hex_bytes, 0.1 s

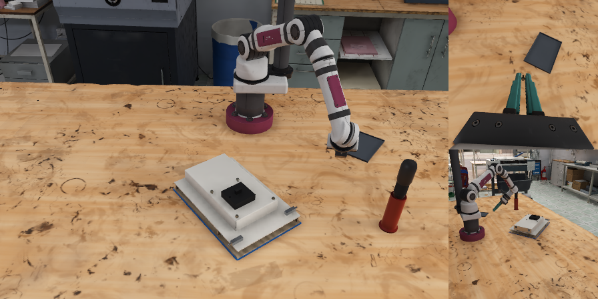R 357 750 1012, 23 71 66, 96 -6 -27, 8. Camera 815, 0 60 80, 100 0 0

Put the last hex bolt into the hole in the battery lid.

77B77F7497A5755846EDB
